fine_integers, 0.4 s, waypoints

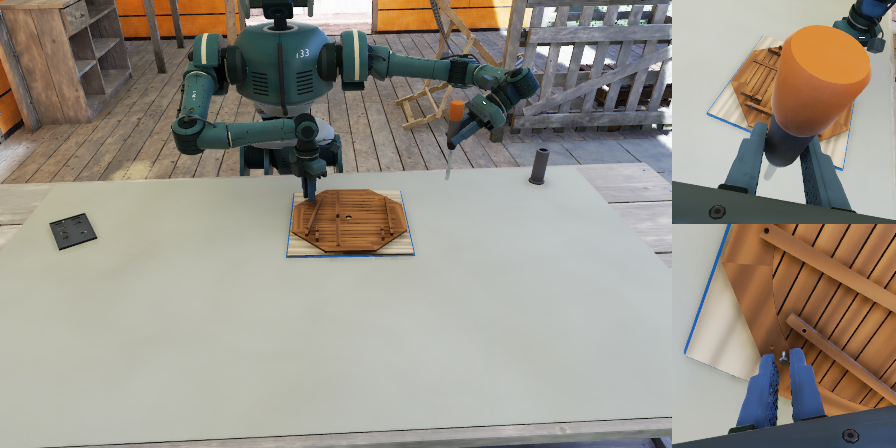R 325 66 42, 0 0 -100, 79 62 0, 12. L 406 442 247, 13 -79 -60, -99 -17 1, 29. Base. Camera 1610 95 793, -83 3 -55, 5 100 -1
32463,6616,4245,-13770,-28222,-15,1157,40581,44226,24655,18215,-15311,9072,2912,0,0,0

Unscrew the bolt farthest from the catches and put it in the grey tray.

32453,6606,4247,-13578,-28322,14,0,40561,44236,24733,18207,-15306,9086,12,4,-1,1
